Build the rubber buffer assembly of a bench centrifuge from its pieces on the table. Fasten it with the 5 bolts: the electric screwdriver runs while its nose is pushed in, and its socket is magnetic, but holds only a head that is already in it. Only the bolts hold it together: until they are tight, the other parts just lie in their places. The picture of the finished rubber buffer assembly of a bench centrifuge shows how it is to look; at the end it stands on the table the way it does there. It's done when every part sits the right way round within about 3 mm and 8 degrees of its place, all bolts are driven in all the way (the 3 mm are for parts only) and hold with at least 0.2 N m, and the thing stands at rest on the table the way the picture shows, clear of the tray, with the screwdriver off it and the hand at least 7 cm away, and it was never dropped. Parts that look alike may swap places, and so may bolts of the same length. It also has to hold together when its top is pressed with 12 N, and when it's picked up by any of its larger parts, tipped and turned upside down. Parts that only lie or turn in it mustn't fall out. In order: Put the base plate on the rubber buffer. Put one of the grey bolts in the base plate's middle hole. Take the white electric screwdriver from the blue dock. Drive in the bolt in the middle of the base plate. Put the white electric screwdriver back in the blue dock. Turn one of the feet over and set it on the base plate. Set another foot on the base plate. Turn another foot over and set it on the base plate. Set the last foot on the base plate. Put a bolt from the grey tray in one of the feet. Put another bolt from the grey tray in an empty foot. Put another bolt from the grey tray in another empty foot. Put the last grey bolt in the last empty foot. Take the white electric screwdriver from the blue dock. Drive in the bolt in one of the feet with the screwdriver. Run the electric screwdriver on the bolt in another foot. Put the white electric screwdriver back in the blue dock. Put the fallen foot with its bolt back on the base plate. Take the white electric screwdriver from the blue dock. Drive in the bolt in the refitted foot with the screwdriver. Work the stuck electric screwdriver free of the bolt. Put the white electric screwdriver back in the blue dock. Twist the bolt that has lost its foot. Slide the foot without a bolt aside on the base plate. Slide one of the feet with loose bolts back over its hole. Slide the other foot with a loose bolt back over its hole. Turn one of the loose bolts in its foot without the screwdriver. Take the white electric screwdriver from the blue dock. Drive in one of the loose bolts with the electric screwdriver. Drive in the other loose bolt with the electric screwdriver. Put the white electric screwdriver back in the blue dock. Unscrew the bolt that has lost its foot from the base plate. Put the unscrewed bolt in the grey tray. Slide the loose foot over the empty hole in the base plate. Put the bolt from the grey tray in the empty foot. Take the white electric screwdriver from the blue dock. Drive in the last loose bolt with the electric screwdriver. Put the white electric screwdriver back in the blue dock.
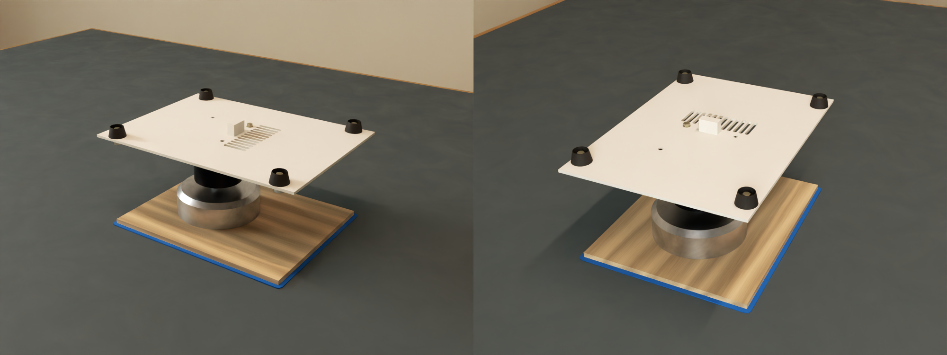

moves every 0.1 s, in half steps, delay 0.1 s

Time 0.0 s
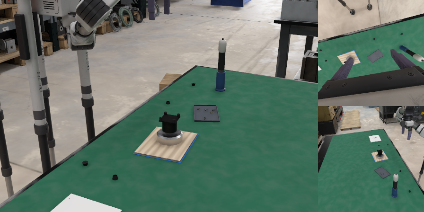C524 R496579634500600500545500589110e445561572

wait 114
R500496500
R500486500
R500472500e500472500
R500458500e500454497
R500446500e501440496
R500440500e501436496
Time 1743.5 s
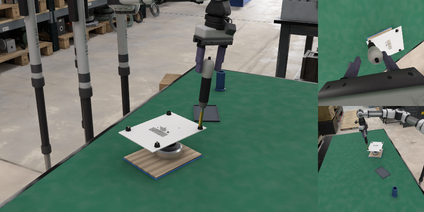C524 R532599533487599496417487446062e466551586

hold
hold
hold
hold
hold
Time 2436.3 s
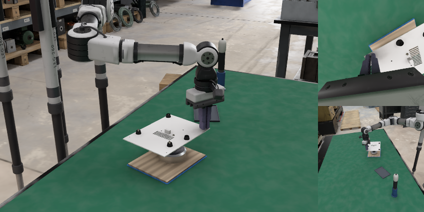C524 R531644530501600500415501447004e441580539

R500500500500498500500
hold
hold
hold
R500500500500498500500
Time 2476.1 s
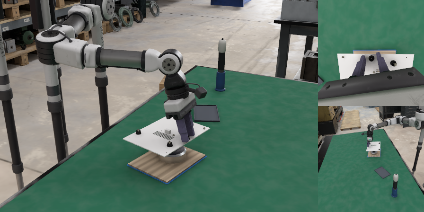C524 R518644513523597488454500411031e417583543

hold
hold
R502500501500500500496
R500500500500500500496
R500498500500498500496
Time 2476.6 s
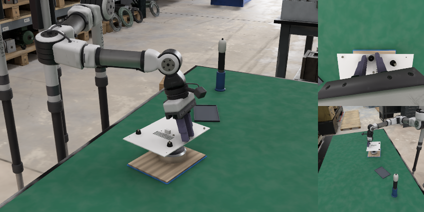C524 R518645513524596488454500411023e417583543

R500500500500500500496
R500500500500500500496
R500500500500500500496
R500500500500500500496
hold
R500500500500500500496
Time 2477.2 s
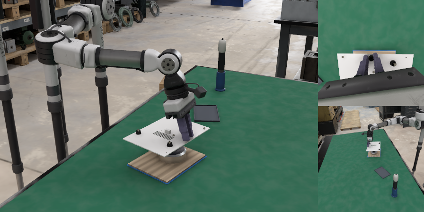C524 R518644513524596488454500411015e417583543

hold
R500500500500500500505
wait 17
R500498500
R500496500
R502492504
R502492511
R502492521
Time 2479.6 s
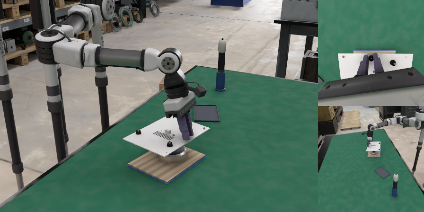C524 R518643514524596488454500411015e417582543

R500496530
R499496542
R498498549
R499496552
R497496550502500501500
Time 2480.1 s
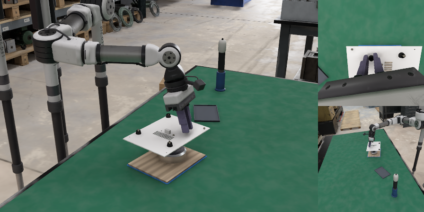C524 R518642525524596488454500411015e415582543

R497498543
R499502534
R502502524
R501502516
R501502508
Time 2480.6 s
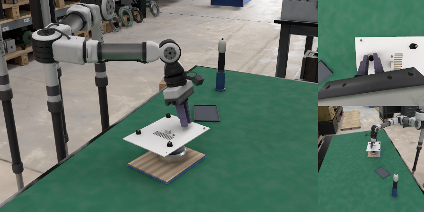C524 R518642532523597488454500411015e414582543

hold
hold
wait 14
R500502500
R500504500
R502508501
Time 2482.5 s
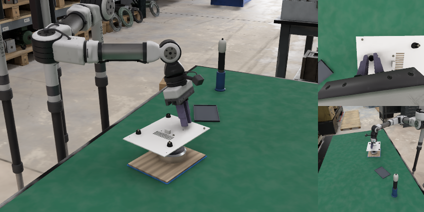C524 R518643533523597488454500411015e414582543

R503508500
R503506500
R501504498500500500515
R500502500500500500511
hold
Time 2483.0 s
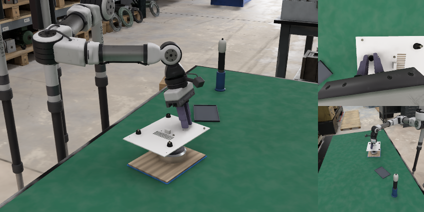C524 R518644533523597489454500411015e415583543

hold
hold
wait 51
R500498500
R500494500
R499488502
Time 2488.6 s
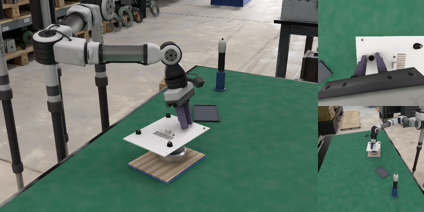C524 R518644533523597489454500411026e415583543

R497482500
R494474491500506500500
R491466478500514500500
R481464458500530500500
R470468440500544500500
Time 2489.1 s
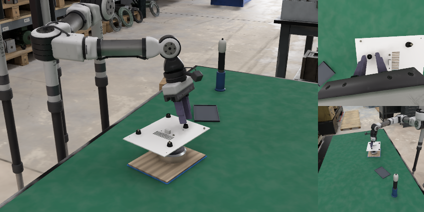C524 R516637529522597486446500416026e413579543

R461478423500562500500e488494503
R453490409500574500505
R458504410500572500500
R466512419499562502500
R477516440499542502500
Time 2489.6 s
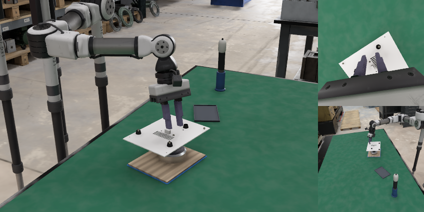C524 R506635508511597477409500458031e412579543

R482518461499526502500
R489512482498512499500
hold
hold
R500500500
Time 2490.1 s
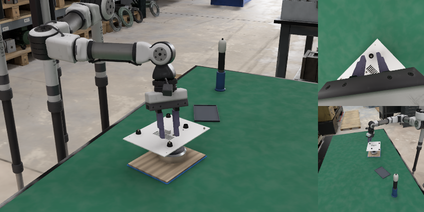C524 R504638503508597475405500469031e413580544

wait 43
R500504500
R500510500
R500516500
R500524500
R500526500
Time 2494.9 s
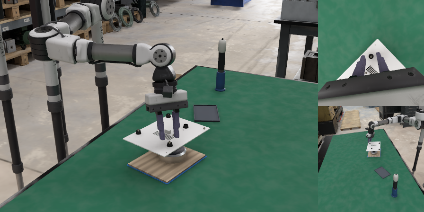C524 R504640503508597475405500469031e413581544

R502524501
R502518501
R502512501
R502506501
hold
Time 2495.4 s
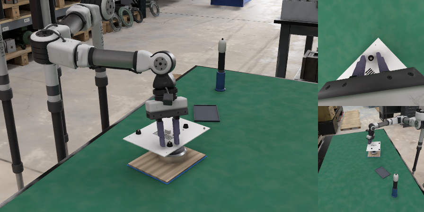C524 R504644503508597475405500469031e413583544

hold
R500500500502500501496
hold
R500500500500500500500
hold
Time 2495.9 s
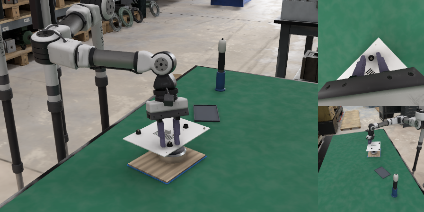C524 R504645503508597476405500469031e413583544

hold
R500500500500500500496
hold
R500500500500500500496
hold
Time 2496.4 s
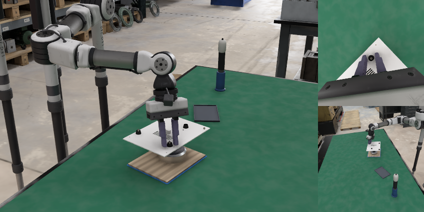C524 R504645503508597475405500469019e413583544

R500500500500500500496
hold
R500500500500500500496
hold
R500500500500500500496
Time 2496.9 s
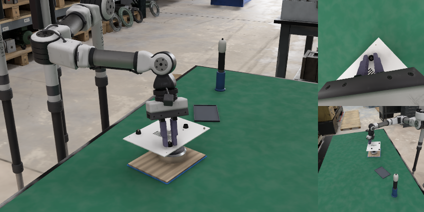C524 R504645503508597475405500469016e413583544

hold
R500500500500500500505
hold
hold
hold
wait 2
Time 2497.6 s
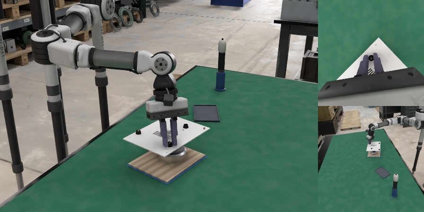C524 R504645503508597475405500469015e413583544

hold
hold
hold
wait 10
R500496500
R500492500
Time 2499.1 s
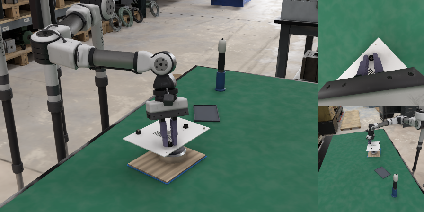C524 R504645503508597475405500469015e413583544

R500488497
R497486490
R495486476
R494488465
R493496460
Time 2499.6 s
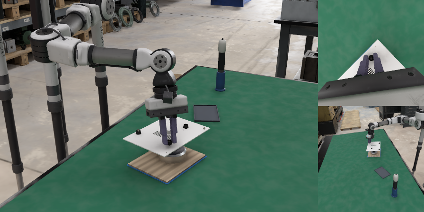C524 R503642500508597476405500469015e414581543

R491502463
R492504474
R496502485
hold
R500500497
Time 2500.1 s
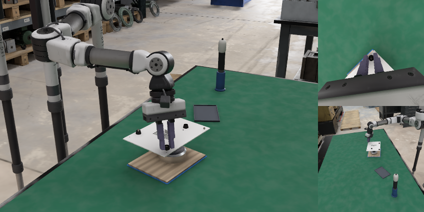C524 R502642493508597476405500469015e414581543

hold
hold
hold
hold
hold
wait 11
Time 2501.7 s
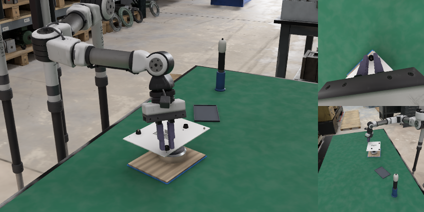C524 R502642493508597475405500469015e414581543

hold
hold
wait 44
R500502500
R500502503
R500504503
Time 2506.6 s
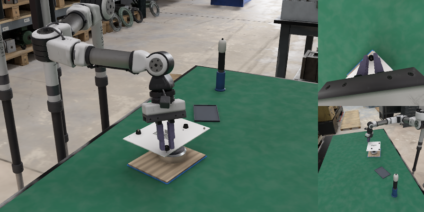C524 R502642493508597475405500469015e414581543

R500504503
R499504502
hold
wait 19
R500502500
hold
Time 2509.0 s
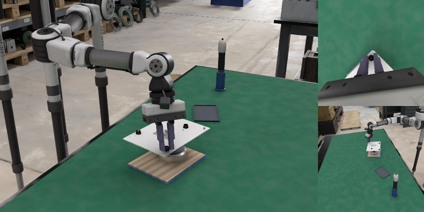C524 R502643494508597475405500469015e414582543

hold
hold
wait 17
R500498497
R500496497
hold
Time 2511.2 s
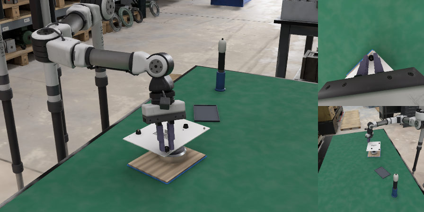C524 R502643493508597475405500469015e414581543

hold
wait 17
R502502501
R502504501
hold
R500504500
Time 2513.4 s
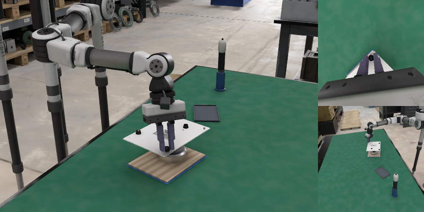C524 R502643494508597475405500469015e414582543

R499506502
R499506502
R499506502
hold
R500504500
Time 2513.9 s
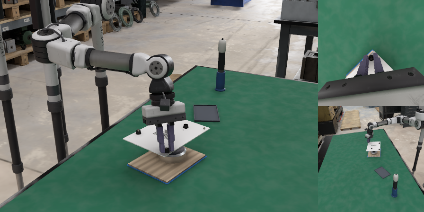C524 R502644494508597475405500469015e414582543

R500504500
hold
hold
hold
hold
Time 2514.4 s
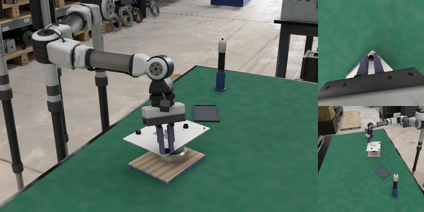C524 R502645494508597475405500469015e414582543

hold
hold
hold
hold
hold
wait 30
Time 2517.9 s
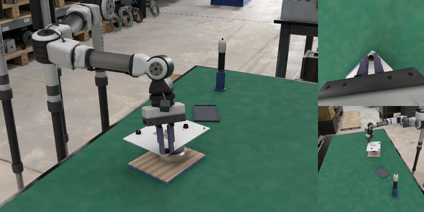C524 R502645494508597475405500469015e414582543

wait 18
R500500500500500500514
R500500500500500500511
hold
hold
hold
hold
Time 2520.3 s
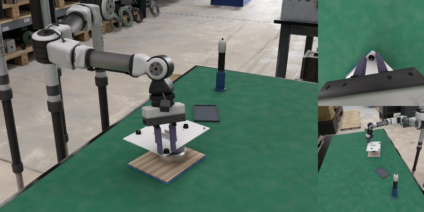C524 R502645494508597475405500469026e414582543

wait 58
R500498500
R499494502
R499486502
R499480502
R494472508500506500500
R484464521500516500500
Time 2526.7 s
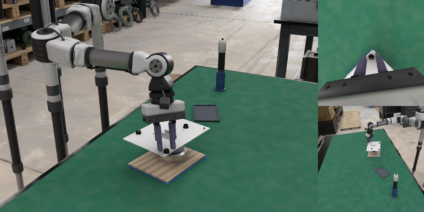C524 R502642494508597475405500469026e413581543

R470460540500532500500
R457462557500546500500
R443476575502562501500e458504516
R434490588502574501505
R435506586502574501500
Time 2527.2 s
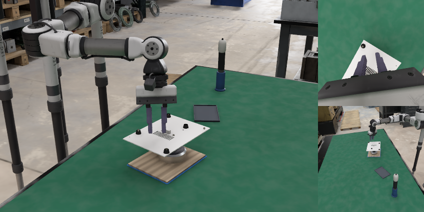C524 R492634507499597474400500505026e404580547

R441514575500562500500
R456516555500542500500
R471514535502526501500
R486510519
R494506508502504501500
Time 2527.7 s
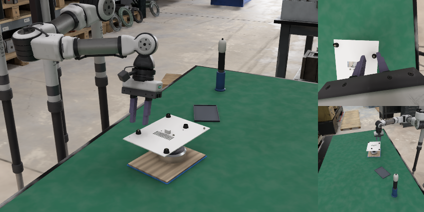C524 R480636522489597476410500545031e398583550

hold
hold
hold
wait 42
R500502500
R500510503
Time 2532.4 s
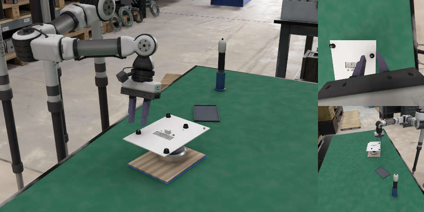C524 R480637522488597477411500545031e398583550

R500520503
R500528503
R500530503
R500528503
R500522500
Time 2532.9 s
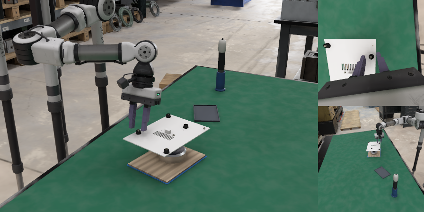C524 R480643523488597477411500545031e398586551

R500514500
hold
R500502500
R500502500501500498496
hold
hold
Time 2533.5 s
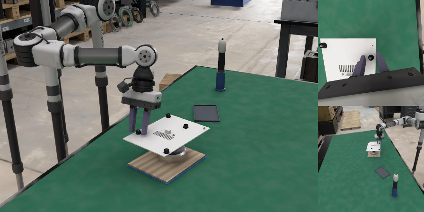C524 R480645523489597477411500545031e398587551

hold
R500500500499500502496
hold
R500500500500500500496
hold
